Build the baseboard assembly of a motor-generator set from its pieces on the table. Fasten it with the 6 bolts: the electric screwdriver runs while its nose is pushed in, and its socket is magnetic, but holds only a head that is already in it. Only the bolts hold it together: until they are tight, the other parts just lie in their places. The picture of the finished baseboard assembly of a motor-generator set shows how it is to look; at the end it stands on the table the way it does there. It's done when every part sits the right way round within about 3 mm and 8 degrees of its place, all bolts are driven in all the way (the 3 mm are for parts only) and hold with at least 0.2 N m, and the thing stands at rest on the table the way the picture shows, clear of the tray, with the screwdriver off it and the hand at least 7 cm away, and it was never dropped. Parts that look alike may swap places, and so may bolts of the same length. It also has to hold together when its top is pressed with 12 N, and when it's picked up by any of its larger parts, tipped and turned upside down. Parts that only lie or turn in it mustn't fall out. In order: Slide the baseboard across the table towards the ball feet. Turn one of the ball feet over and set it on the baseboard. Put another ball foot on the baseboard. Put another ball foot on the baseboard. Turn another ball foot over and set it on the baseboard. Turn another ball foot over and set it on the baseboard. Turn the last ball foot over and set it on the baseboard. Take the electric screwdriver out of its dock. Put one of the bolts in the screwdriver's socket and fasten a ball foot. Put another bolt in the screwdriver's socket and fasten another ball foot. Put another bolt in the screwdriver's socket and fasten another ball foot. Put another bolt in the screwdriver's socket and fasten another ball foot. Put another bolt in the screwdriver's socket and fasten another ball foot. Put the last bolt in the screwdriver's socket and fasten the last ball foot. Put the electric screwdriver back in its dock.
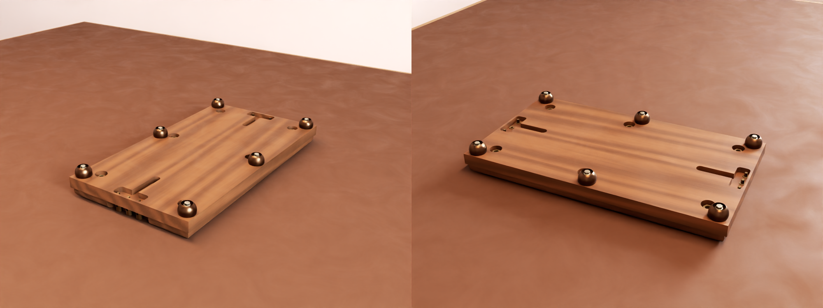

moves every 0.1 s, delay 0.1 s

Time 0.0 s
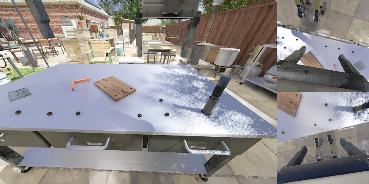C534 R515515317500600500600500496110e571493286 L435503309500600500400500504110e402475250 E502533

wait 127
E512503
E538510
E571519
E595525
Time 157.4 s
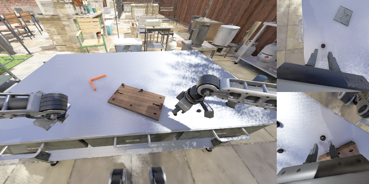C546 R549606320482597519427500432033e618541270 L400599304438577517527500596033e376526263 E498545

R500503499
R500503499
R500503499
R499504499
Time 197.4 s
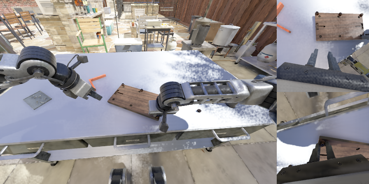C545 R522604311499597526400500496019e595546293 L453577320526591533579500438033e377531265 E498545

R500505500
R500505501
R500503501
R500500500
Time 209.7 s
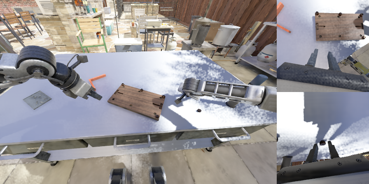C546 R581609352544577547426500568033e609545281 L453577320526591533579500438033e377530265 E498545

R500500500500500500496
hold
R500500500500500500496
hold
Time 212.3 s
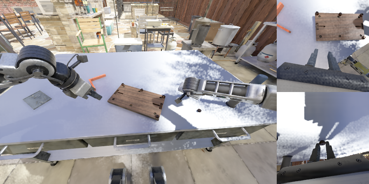C546 R581608352543577547426500568019e609545281 L453577320526591533579500438033e377530265 E498545

R492472498500501506500
R480474496499501515500
R468478495499501524500
R464481494498501529500
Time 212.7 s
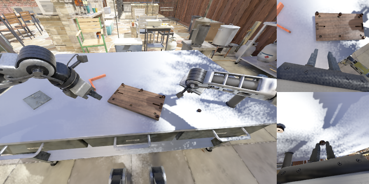C545 R576598351535581547427492568019e611541279 L453577320526591533579500438033e377530265 E498545

R462483494496502531500 L501499501500499499500
R462484494493502531500e504495494 L506497502500497496500
R462484494491502530500 L512494505500494492500
R462485494490502529500 L520488509499490486500
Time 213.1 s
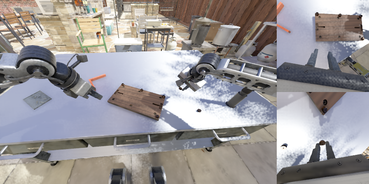C546 R560591348496591541439465572019e614540276 L454577321528590534580498440033e377531265 E498545

R461487493489502529500 L526484513497486480500
R462486494488502529500 L531483516496484477500
R463486494486501529500 L532485516495484475500
R462487493486501528500 L533486516493485474500
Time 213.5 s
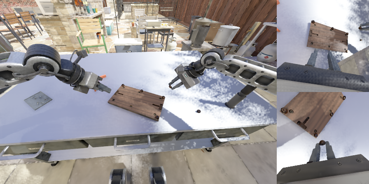C545 R541584345452584525463455581019e613544277 L467571327547580538586468460033e379534269 E498545

R461488492486501527500 L533487516492485474500
R462488491485500527500 L533489515492486474500
R463488491483500527500 L533491514491487474500
R464487491482498526500 L533494514490489476500
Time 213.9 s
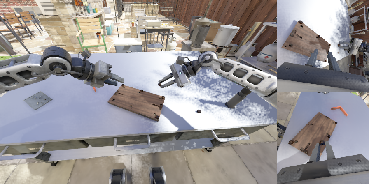C545 R524579342422561509481463591019e608551279 L481566334567562542572433485033e384539275 E498545

R465488491482496525500 L533498513491492479500
R467489492482495523500 L530503510494495486500e515513516
R471491494483495519500e480519511 L524506508497497492500
R479492496487496514500 L516506505
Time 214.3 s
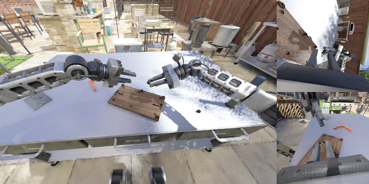C546 R509572339405529491486484598019e600560284 L495564339577548543553415501033e390544281 E498545

R487493497492497508500 L510504502500500499500
R494498498 L505503500
R499500500499500501500
hold
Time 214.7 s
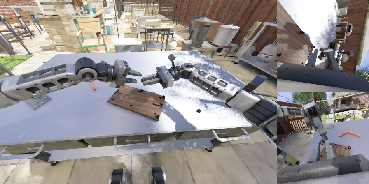C546 R504570338403518485483493598019e597562285 L499566340577547543551414502033e393545283 E498545

hold
R500500500
hold
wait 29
L503502500
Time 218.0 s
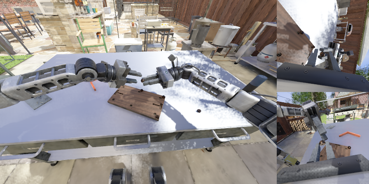C546 R504571338403517485484493598019e597562285 L499566339577547543551414502033e392545283 E498545

L506503500
L509504500
L510504500
L509504501
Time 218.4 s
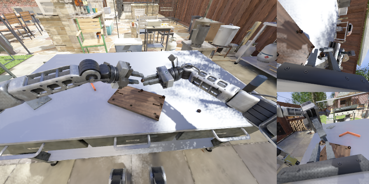C546 R504571338403517485484493598019e597562285 L502568339577547543551414502033e394547284 E498545

L506503501
L503501501
hold
L500500500
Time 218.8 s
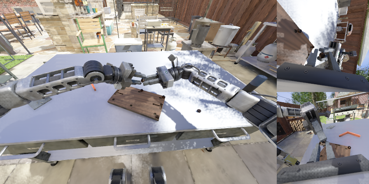C546 R504571338403517485484493598019e597562285 L504569340577547543551414502033e397548286 E498545

L500500500500500500496
hold
L500500500500500500496
hold
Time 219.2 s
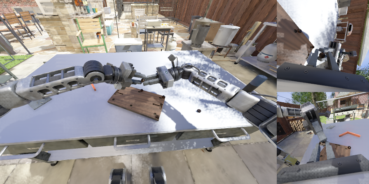C546 R504571338403517485484493598019e597562285 L504569340577547543551414502025e397548286 E498545

L500500500500500500496
hold
L500500500500500500496
hold
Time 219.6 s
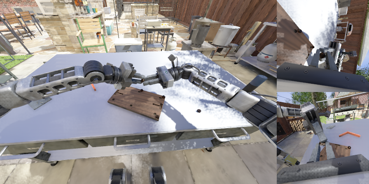C546 R504571338403517485484493598019e597562285 L504569340577547543551414502019e397548286 E498545

L500500500500500500496
hold
L500500500500500500496
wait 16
R500500500500500500514
hold
hold
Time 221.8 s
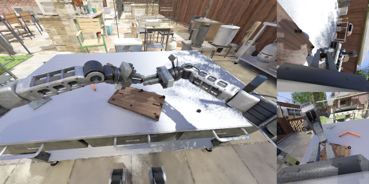C546 R504571338403517485484493598032e597562285 L504569340577547543551414502019e397548286 E498545

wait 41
R502501500 L498499500
R507504501 L493497499500500501500
R515508502501500496500 L484500499501500506500
R525513501502500488500 L472510499501501517500
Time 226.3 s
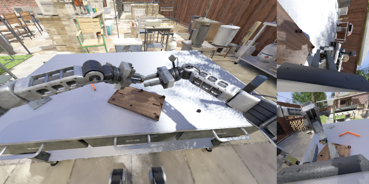C546 R506572338403518485484493598033e598562284 L502568340576548543553415502019e394546284 E498545

R531515498503500480500 L462520499500503525500
R532513493504501473500 L456525501499504530500e494476499
R531510489505501469500 L453529503498505533500
R532509489505501467500 L453532502497506533500
